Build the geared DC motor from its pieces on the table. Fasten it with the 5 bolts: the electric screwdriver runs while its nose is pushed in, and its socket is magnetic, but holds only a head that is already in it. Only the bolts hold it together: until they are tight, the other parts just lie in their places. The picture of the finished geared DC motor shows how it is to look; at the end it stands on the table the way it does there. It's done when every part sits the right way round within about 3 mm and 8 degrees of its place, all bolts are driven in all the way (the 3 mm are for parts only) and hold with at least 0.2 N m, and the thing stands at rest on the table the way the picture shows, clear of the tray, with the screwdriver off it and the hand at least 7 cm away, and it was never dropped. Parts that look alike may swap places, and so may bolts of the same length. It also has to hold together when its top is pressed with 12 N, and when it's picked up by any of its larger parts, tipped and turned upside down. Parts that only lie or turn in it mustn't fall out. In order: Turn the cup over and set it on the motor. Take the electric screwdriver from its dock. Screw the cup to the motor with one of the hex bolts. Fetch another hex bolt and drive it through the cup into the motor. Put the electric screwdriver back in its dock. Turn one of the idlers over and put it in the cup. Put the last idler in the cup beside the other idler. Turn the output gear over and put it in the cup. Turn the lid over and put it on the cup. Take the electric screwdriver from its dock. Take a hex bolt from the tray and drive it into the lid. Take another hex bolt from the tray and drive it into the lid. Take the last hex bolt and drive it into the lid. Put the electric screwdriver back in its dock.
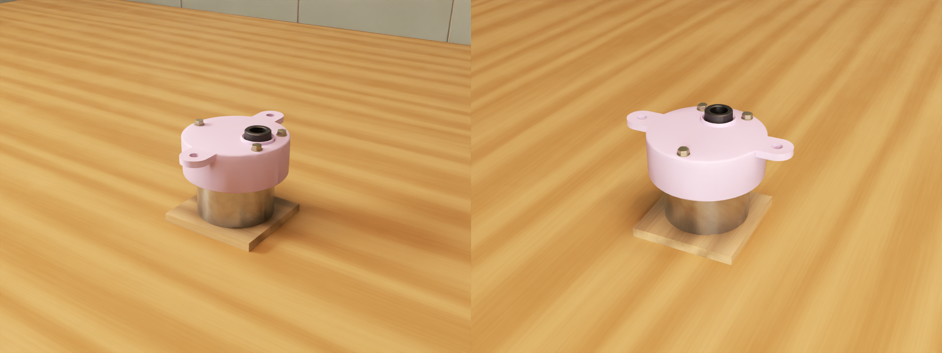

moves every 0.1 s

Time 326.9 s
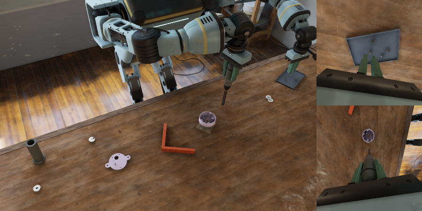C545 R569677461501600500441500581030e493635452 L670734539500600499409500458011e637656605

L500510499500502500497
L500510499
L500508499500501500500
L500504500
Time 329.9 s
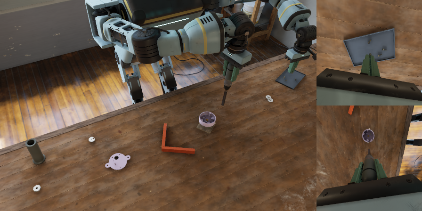C545 R569677461501600500441500581030e493636452 L668731537497600497407496464002e637656606

L475482481493511509500
L472488479492512510500
L471489478492512510500
L472488478492512510500
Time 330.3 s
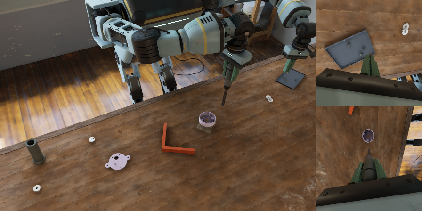C545 R569677461501600500441500581030e493636452 L657724528482598487404480481002e637655605

L472488478491512510500
L472490479491512510500
L472491479490512509500
L472491478490512509500
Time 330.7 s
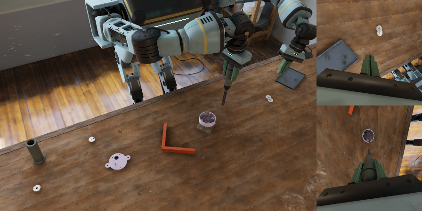C545 R569677461501600500441500581030e493635452 L644720518466592479406466503002e638654601

L471492478489511509500
L471493478489511509500
L472494479488511509500
L473495479488510508500
